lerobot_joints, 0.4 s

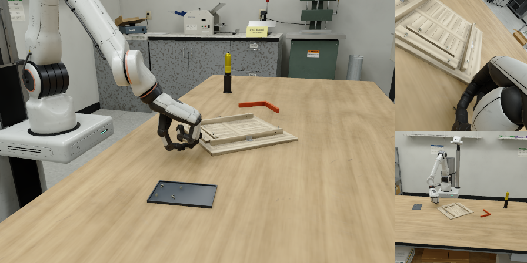R joints 20 10 128 52 37 -111, 546 -49 774, 0 0 -100, 86 51 0, 0, tips 24 59 154, 27 74 155, 9 63 94, -14 59 83, -30 58 75. Torso joints 380. Base. Camera 858 -901 1167, -28 90 -34, 96 29 -1
{"j1.pos": 19.5, "j2.pos": 9.9, "j3.pos": 127.7, "j4.pos": 51.9, "j5.pos": 36.8, "j6.pos": -110.5, "grip.pos": 0, "thumb_x.pos": 24.2, "thumb_y.pos": 58.9, "thumb_z.pos": 154.0, "index_x.pos": 26.8, "index_y.pos": 73.8, "index_z.pos": 155.5, "middle_x.pos": 9.2, "middle_y.pos": 62.6, "middle_z.pos": 94.2, "ring_x.pos": -14.2, "ring_y.pos": 59.3, "ring_z.pos": 83.0, "little_x.pos": -30.1, "little_y.pos": 57.9, "little_z.pos": 75.3, "t1.pos": 380.0, "forward.pos": 0.0, "left.pos": 0.0, "turn_left.pos": 0.0}

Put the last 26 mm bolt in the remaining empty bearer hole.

{"j1.pos": 19.5, "j2.pos": 10.6, "j3.pos": 127.8, "j4.pos": 53.2, "j5.pos": 36.2, "j6.pos": -111.7, "grip.pos": 0, "thumb_x.pos": 24.3, "thumb_y.pos": 60.6, "thumb_z.pos": 153.0, "index_x.pos": 26.7, "index_y.pos": 73.0, "index_z.pos": 155.0, "middle_x.pos": 9.2, "middle_y.pos": 61.7, "middle_z.pos": 93.9, "ring_x.pos": -14.6, "ring_y.pos": 58.9, "ring_z.pos": 82.8, "little_x.pos": -29.8, "little_y.pos": 57.7, "little_z.pos": 75.2, "t1.pos": 380.0, "forward.pos": 0.1, "left.pos": -0.1, "turn_left.pos": 0.0}
